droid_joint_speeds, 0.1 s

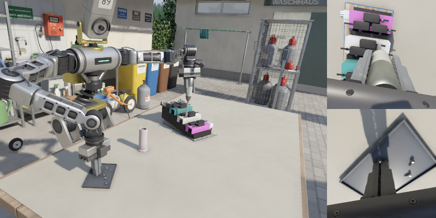R joints 78 67 -104 103 -103 65 -141, 406 -340 15, 5 0 -100, -1 100 0, 2. L joints 91 49 -77 93 -91 94 16, 506 235 245, 15 -8 -98, -47 -88 0, 34. Torso joints 379. Base. Camera 963 -850 526, -46 83 -32, 86 51 7

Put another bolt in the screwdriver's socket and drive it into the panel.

[0.00, 0.00, 0.00, 0.00, 0.00, 0.00, 0.00, 1.00, 0.00, 0.00, 0.00, 0.00, 0.00, 0.00, 0.00, 0.78, 0.000, 0.000, 0.000, 0.00]
